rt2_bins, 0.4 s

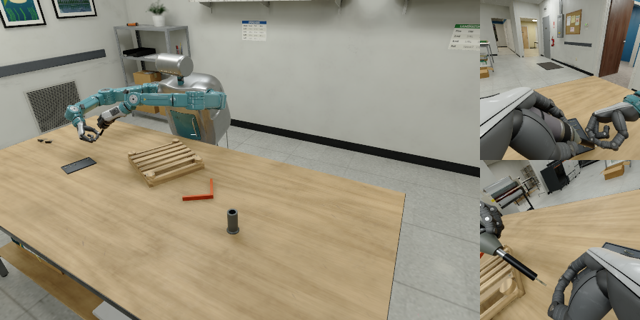R 641 -203 108, -45 76 -47, 89 33 -32, 0, tips 18 40 106, 20 50 107, 7 45 62. L 644 -101 214, -9 -67 -74, -98 20 -6, 25, tips 19 -28 123, 23 -67 124, 5 -67 124. Base. Camera 1487 1180 761, -75 -45 -49, -50 87 -2

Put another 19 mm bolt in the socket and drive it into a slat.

0 143 111 128 102 128 114 255 128 125 129 127 132 129 128 127 131 129 159 136 157 128 125 230 128 128 128 128 128 128 128 128 128 128 128 128
